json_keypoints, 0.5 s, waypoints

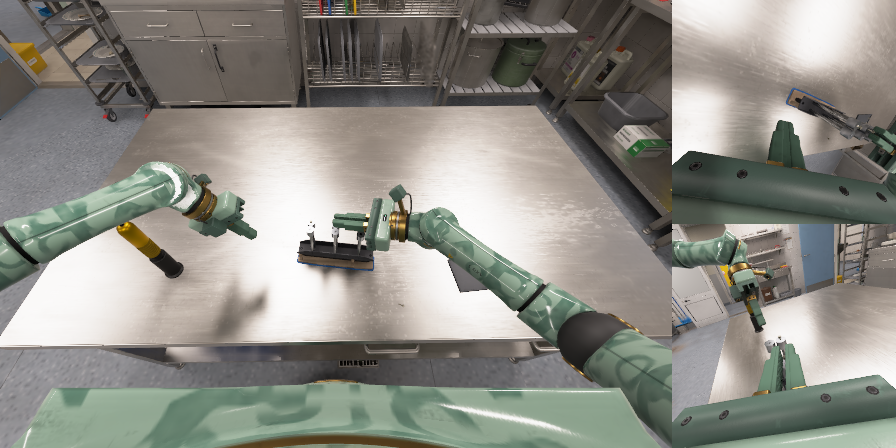R 473 -7 936, 25 95 -20, 97 -25 0, 6. L 460 203 902, 5 -50 -86, 9 -86 50, 0. Base. Head 0 55. Camera 117 0 1430, 57 0 -82, 0 -100 0
{"right": {"points": [443.4, -120.4, 960.5, 460.3, -3.4, 936.4, 485.5, -9.9, 936.4]}, "left": {"points": [453.4, 262.8, 1005.9, 460.8, 194.0, 907.3, 459.0, 211.2, 897.2]}, "base": [0.0, 0.0, 0.000], "head": [0.000, 0.958]}

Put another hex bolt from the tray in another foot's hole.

{"right": {"points": [443.1, -120.4, 955.3, 462.9, -4.1, 931.2, 482.5, -9.2, 931.2]}, "left": {"points": [453.4, 262.9, 1005.8, 460.8, 194.0, 907.3, 458.9, 211.5, 897.1]}}
